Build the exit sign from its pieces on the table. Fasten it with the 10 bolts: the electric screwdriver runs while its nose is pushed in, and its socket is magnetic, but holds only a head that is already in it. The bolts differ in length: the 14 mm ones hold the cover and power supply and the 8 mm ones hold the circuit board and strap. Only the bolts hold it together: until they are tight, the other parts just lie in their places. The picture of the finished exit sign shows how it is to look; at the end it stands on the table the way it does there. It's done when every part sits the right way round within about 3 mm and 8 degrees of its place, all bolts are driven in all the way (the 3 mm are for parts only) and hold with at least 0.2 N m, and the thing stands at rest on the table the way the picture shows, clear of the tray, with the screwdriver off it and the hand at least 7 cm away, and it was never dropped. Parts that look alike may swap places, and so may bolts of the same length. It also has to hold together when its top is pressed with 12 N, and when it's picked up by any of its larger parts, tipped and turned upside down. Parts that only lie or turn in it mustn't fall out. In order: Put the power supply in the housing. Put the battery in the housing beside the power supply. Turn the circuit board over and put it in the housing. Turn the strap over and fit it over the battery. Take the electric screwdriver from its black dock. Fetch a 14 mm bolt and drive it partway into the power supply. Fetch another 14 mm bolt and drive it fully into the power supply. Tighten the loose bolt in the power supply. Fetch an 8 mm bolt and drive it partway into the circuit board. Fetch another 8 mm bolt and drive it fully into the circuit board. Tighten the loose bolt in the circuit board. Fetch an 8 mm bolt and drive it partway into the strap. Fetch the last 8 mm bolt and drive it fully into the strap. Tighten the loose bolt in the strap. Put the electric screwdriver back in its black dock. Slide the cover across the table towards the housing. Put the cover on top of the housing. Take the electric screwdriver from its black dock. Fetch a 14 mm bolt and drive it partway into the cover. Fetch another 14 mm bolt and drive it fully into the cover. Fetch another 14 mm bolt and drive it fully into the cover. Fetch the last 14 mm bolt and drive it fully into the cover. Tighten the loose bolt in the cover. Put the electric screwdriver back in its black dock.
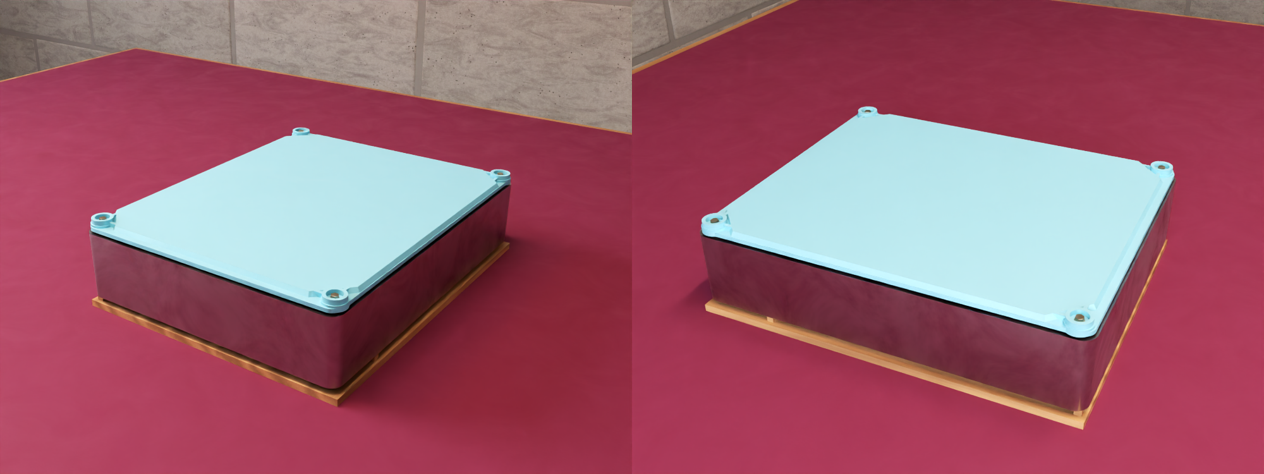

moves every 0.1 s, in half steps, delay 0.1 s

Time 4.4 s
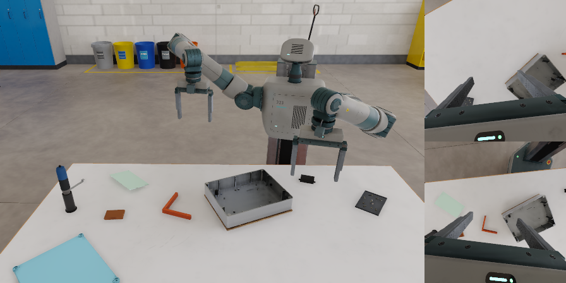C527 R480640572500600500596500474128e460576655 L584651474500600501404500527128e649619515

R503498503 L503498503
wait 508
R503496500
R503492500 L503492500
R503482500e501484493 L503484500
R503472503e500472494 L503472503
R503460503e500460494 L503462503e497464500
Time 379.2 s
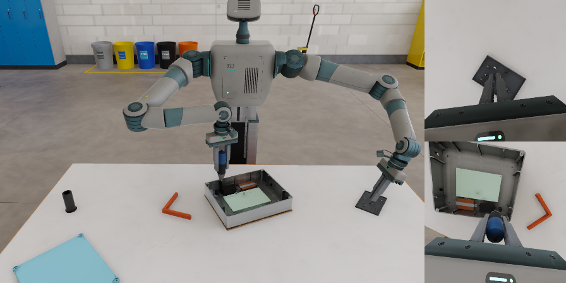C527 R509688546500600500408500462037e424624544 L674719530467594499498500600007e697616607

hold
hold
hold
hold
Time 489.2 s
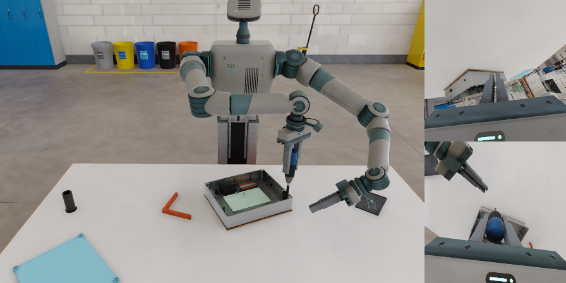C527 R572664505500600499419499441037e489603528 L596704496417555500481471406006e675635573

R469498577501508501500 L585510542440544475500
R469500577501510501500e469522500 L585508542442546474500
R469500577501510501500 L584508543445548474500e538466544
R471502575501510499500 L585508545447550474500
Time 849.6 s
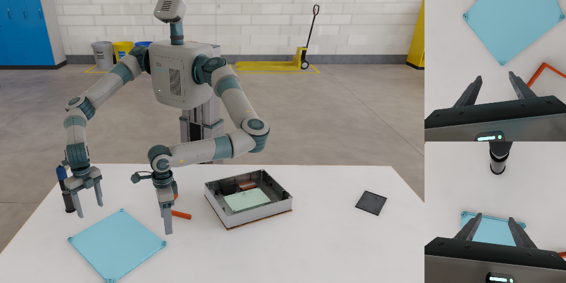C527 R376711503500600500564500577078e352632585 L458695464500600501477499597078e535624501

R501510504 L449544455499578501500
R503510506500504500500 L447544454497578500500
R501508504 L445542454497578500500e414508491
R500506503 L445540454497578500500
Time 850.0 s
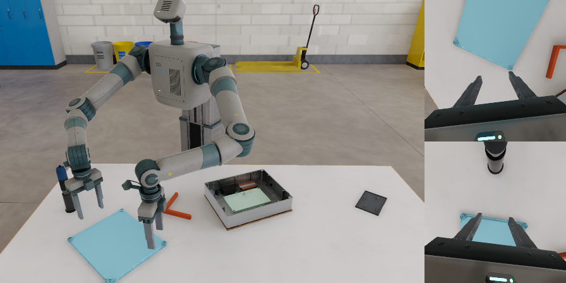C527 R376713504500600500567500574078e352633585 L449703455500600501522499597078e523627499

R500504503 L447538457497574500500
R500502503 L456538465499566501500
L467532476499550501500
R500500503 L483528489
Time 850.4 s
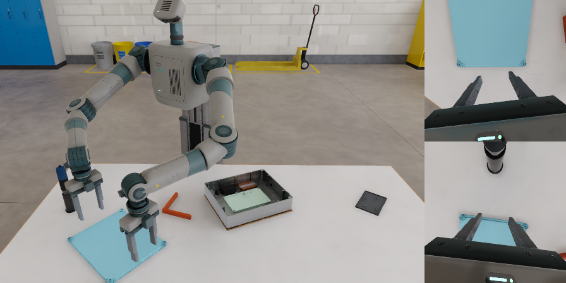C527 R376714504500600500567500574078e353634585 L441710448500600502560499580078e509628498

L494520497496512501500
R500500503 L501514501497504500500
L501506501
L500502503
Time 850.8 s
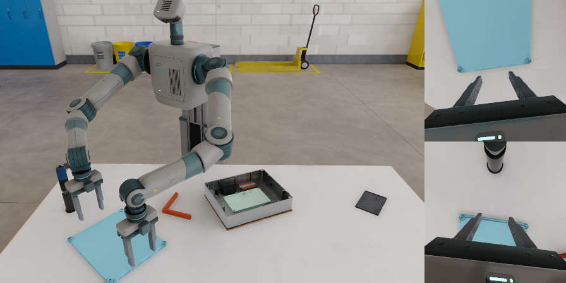C527 R376714504500600500567500574078e353634585 L439714447500600501567500574078e505630499

hold
hold
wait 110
R500504503 L500504503
R503520506499500501500 L500520503499502501500
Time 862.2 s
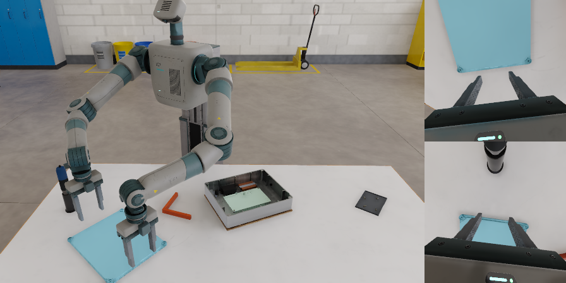C527 R376714503500600500567500574078e353634585 L439715447500600501567500574078e505630499

R506538506499502501500 L500536503
R504548504 L500546503
R503546503 L497544503499502499500
R501536504 L497534503
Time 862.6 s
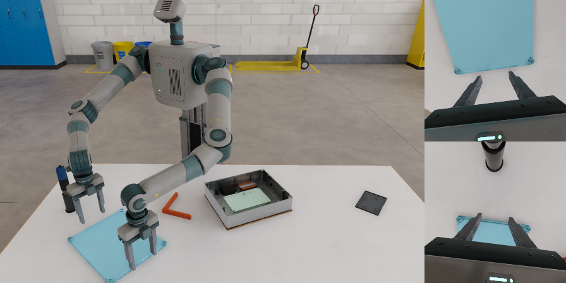C527 R376720504500600500568500574078e355637585 L439720447499600500568500574078e504633500

R500524503 L497522503
R499514504 L501512501
L500506503
R500502503
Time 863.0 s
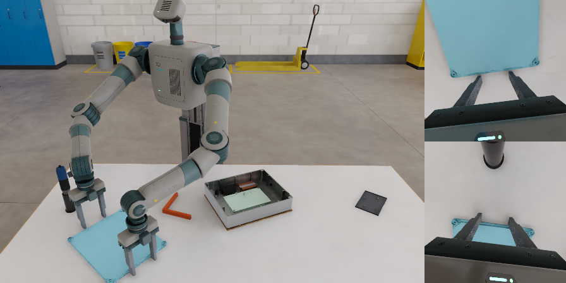C527 R377725504500600500568500574078e357639585 L439725447500600500568500573078e501635501

hold
hold
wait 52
R501498501 L497496503
R506498497 L493496507
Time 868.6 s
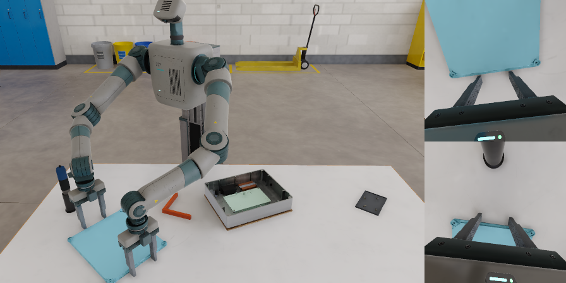C527 R377725504500600500568500574078e357639585 L439726447500600500568500573078e501635501

R510498493 L489496511
R513498490 L489498514
R515498490 L487498516
R518498487 L483498520
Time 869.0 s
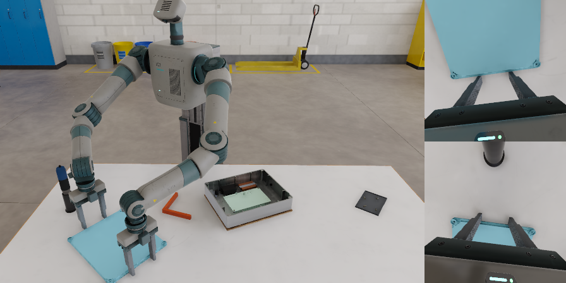C527 R377725503499600500568500574078e358639584 L438725447500600499568500573078e501635501

R521498484 L479498521
R523498483 L478500523
L476500524
L475500523
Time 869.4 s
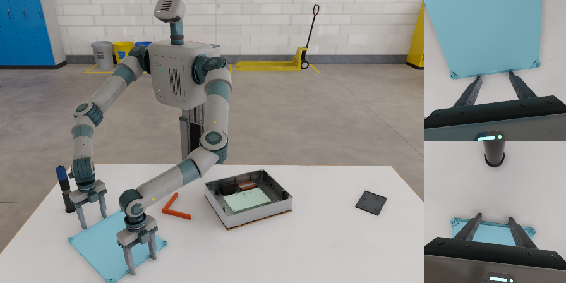C527 R377725503497600502567500574078e361639583 L438725447502600498568500574078e501636501

R525498483
L473500524
hold
hold
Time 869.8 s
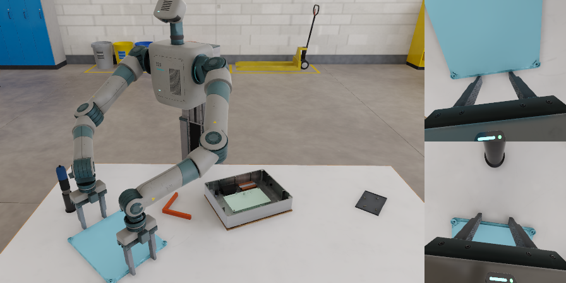C527 R377725503497600503567500574078e361638582 L439725447503600497568500574078e501636501

hold
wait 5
Le483542520
hold
hold
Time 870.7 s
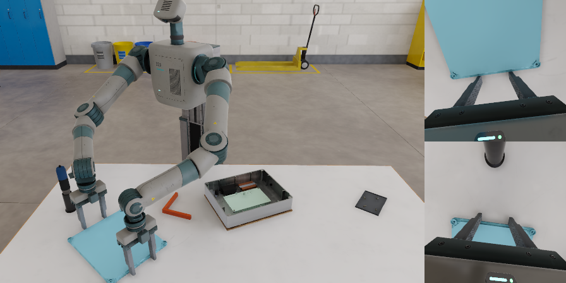C527 R377725503496600503567500574078e362638582 L438725447503600497568500574078e501637502

hold
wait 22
L473498524
R525494483 L473494524
R525486483 L473486524
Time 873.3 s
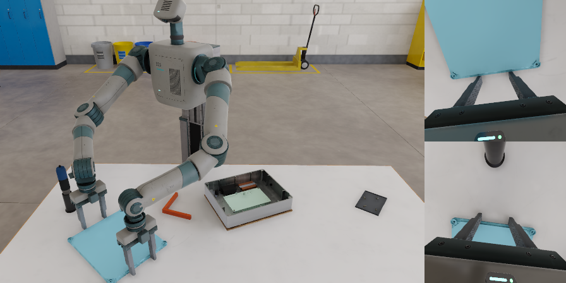C527 R377725503496600503567500574078e361638582 L438725447503600497568500574078e500640503

R524472484 L473474524
R524456484 L473460524
R525440486 L473446524
R525430486 L475436526
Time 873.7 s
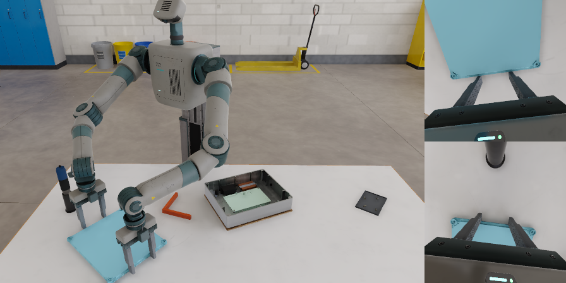C527 R377723502496600503567500574078e360637582 L438722447503600497567500574078e502639502

R525424486 L473432524
R524422484 L475430523
R525424483 L473430521
R527428484 L475432523
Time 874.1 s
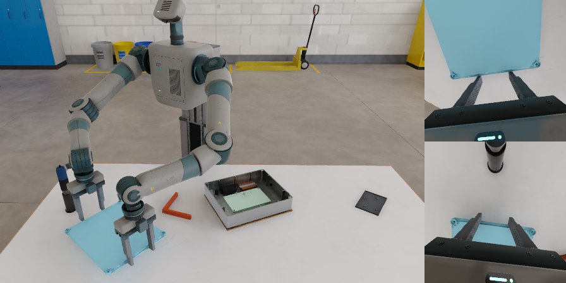C527 R377713502496600503567500574078e356632582 L438712447503600496567501574078e504635501

R527432484 L475436523
R527438484 L475442523
R525448486 L473452524
R525456486 L473462524
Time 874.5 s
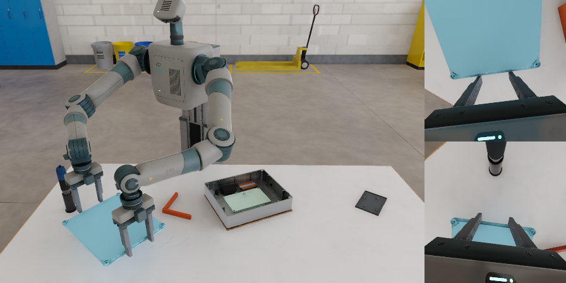C527 R377703502496600503567500574078e354628582 L439702447503600496567500574078e506631499

R525468486 L472472526
R525476486 L473480527
hold
hold
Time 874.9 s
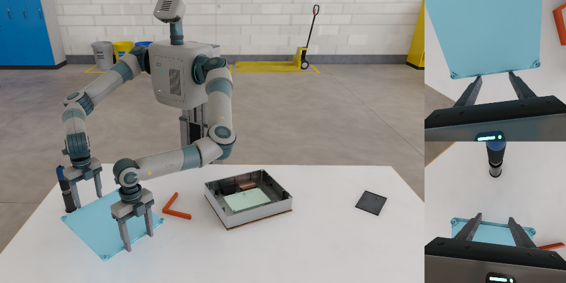C527 R377698502496600503567500574078e353625581 L438697447503600496567500574078e506629498

hold
L473496524
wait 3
B500501501
B497506508
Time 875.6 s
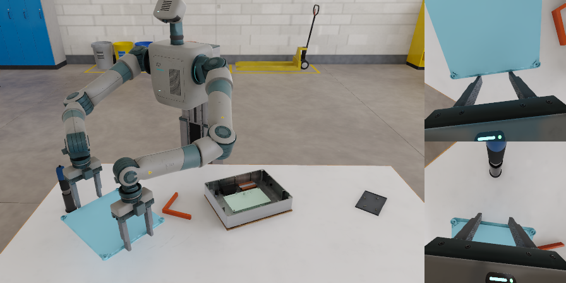C527 R377698502496600503567500574078e353625581 L439697447503600497567500574078e506629498

L475498526 B492514520
B486524533
R538486484 B481533545
B476541556
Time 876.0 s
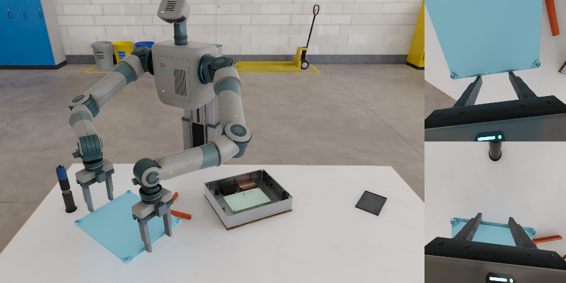C527 R395698496497600503561500579078e363625575 L461696445504600497562500579078e521629500

B472546565
B469550570
B468552574
B467553575
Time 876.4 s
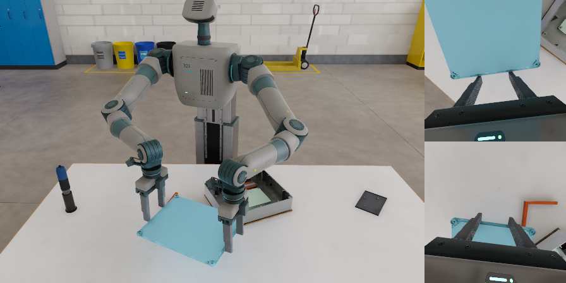C527 R452698484496600502545500590078e401625556 L526697447504600498545500589078e571629513

B468551574
B470548569
B473544563
B477538554
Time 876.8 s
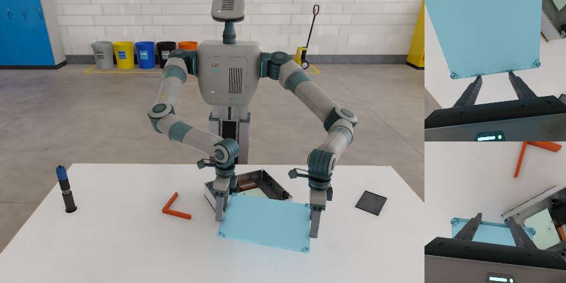C527 R514698485495600501524500597078e449625544 L594697465504600499525500597078e624629538

B482530543
B487522531
B493513517
hold
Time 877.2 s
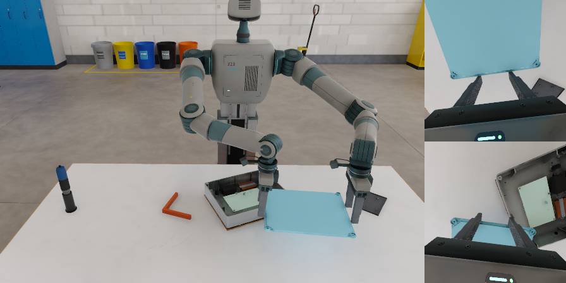C527 R547698491495600500513500599078e479625542 L629697480504600499513500599078e653629560

hold
hold
hold
hold
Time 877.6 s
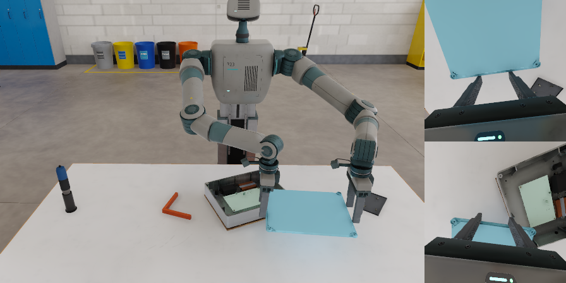C527 R546698490495600501513500599078e482625542 L628697480505600499513500599078e655629561

hold
hold
hold
hold
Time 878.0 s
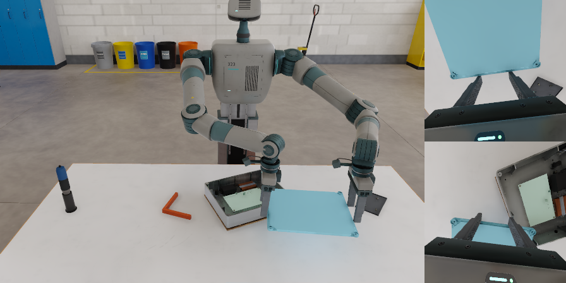C527 R547698491495600500512500599078e482625542 L629697481505600499513500599078e655629561

hold
hold
hold
hold
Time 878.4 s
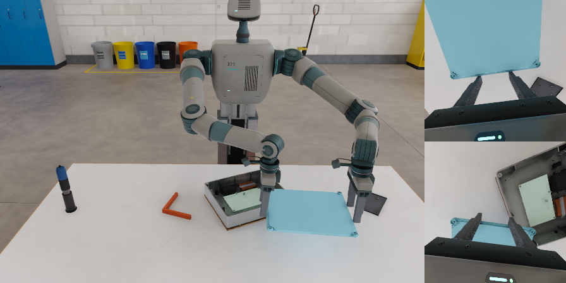C527 R547698491495600500513500599078e482625542 L629697480505600499513500599078e655629561

hold
L462496505
R523490508 L458496514500500511500
R516490510497498489500 L452496520
R504488518497496489500 L442498536500496511500
R495486523499492490500 L432498549501492510500
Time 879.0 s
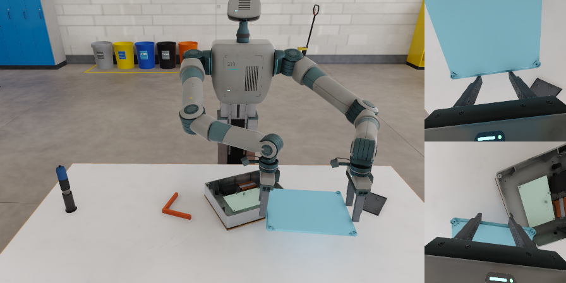C527 R546698491495600500511501599078e480625542 L628697482505600499512501599078e656629562

R485490530500490489500 L423500559503490511500
R479492533500488489500 L417500567503488511500
R476492536500486489500 L413500574502486513500
R473492536500484489500 L411498576500486511500
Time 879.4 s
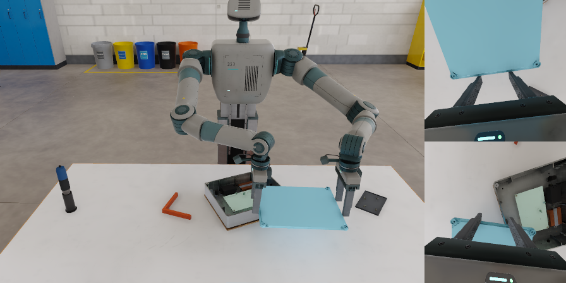C527 R538697495495600500505500600078e472626542 L621697491505600499505500600078e659632565

R473490538500484489500 L411496578500484511500
R475492540500484489500 L411494578500484511500
R475492540501484490500 L411494576500484511500
R476494541501484490500 L410492574500484511500
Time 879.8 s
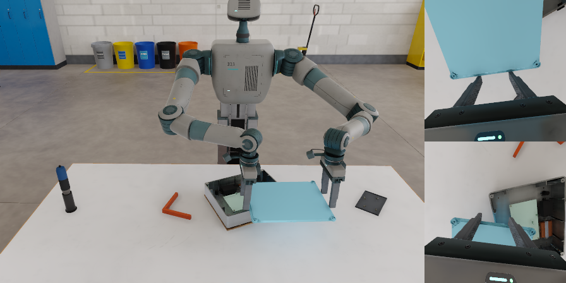C527 R529697500496600499496501600078e460627543 L612697504505600500496501600078e661635569

R478494540501484490500 L410494574500484511500
R478498543503484489500 L409496576499484513500
R478496540503482489500 L409496576499484513500
R478496540503482489500 L410496574499484513500
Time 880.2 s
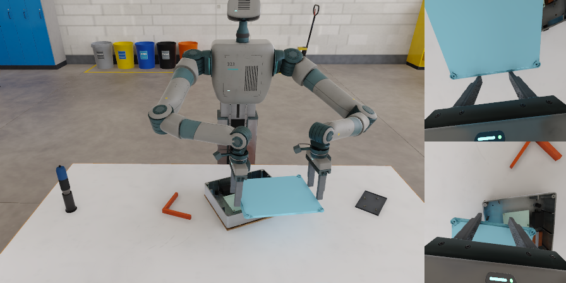C527 R520697505495600498487501599078e449627546 L602697516505600500487500599078e662639572

R480494540503482489500 L409494573497484511500e482524499
R481494545504484490500 L410494571497484511500e486508492
R482494547504484490500 L410494571497484511500
R482494547504484490500 L410492569497484511500e482502485
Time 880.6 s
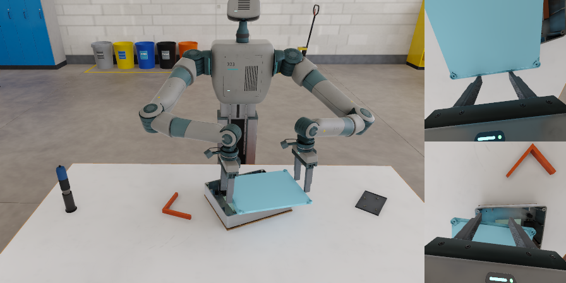C527 R512697510496600498477501597078e440627549 L592697529506600501478500597078e660642572

R482498544506482489500 L410494569496484513500e479496482
R483498543506482489500 L410492566496484513500
R489500543506484489500 L414492561496484513500e474500480
R495498542504486490500 L423492553496486513500e476496479
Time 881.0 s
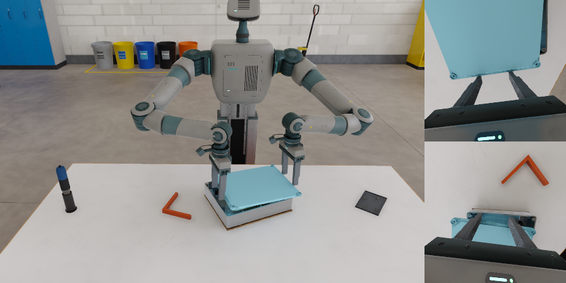C527 R504697515496600497469501595078e431627553 L582697541506600501469500595078e657641569

R503496537506488491500 L432492540496490513500
R507494532 L441492529496492513500
R514496528507494490500 L449494517496494513500
R523496522506494489500 L458496509
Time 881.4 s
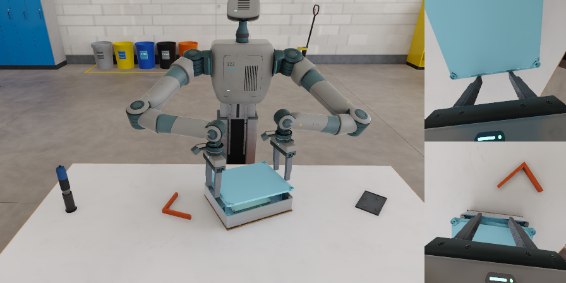C527 R499697518495600497463501593078e425626555 L575697548506600502464500593078e654641566

R527498518
hold
R531498517506498489500 L470492493
L470492493
hold
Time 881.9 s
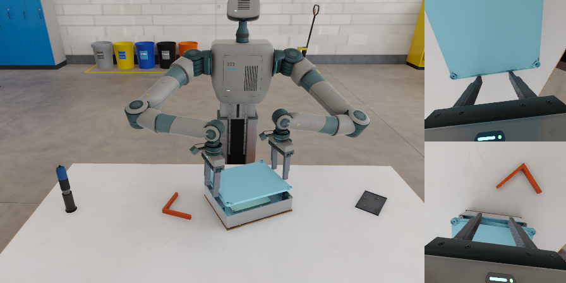C527 R498697519495600497462501593078e424626556 L574698550506600503463500593078e652642566

hold
L470492493
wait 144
R533500515 L473496490
R534510514 L474506489
R537522514 L474516492494498511500
R537534514 L476526490
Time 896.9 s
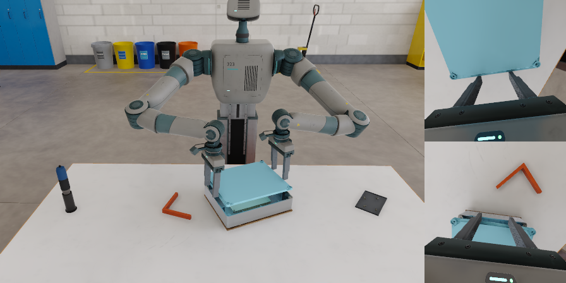C527 R498698518495600497462501593078e424627556 L574698550506600503462500593078e652642566

R537538514 L476530490
R535536512 L476526490
R534528514 L474520492
R534518514 L473510490
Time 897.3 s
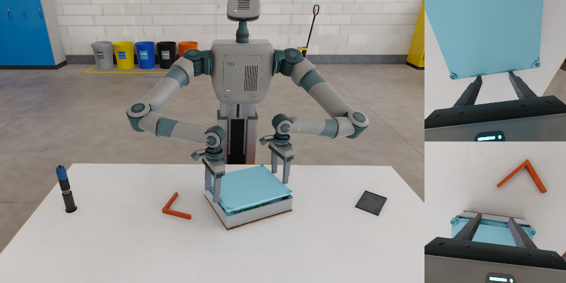C527 R499704518495600498462500592078e425630557 L575704550506600503462499593078e653645568

R533510515 L473506493
R533506515 L473502493
R533504515 L473500493
R533504515 L472498492
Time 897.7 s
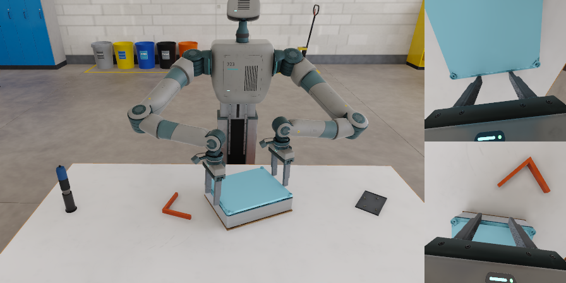C527 R499707518496600498462501592078e426631557 L575706550506600503462500592078e653646569

L472498492
R531502517 L472498492
L472498492
R531500517
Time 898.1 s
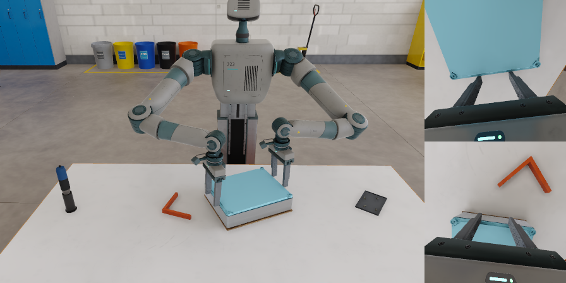C527 R499708518496600497462501592078e426632557 L575707550506600503462500592078e653646569

L472496492
hold
R530500515
hold
